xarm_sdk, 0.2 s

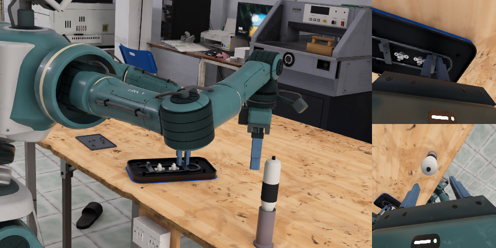R 349 -461 214, 1 0 -100, -77 -64 -1, 74. L 525 -30 30, 0 0 -100, 93 -37 0, 13. Base. Camera -485 -1133 592, 65 71 -28, 75 -66 6
right.set_servo_cartesian([349.1, -460.7, 214.0, -179.5, -0.4, -50.2])
right.set_gripper_position(575)
left.set_servo_cartesian([525.0, -30.0, 30.0, -179.9, 0.3, 68.1])
left.set_gripper_position(103)
base.move(0.0, 0.0, 0.0)

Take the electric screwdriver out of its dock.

left.set_servo_cartesian([525.0, -30.0, 38.5, -179.9, 0.3, 68.1])
left.set_gripper_position(277)
base.move(0.0, -0.2, 0.0)
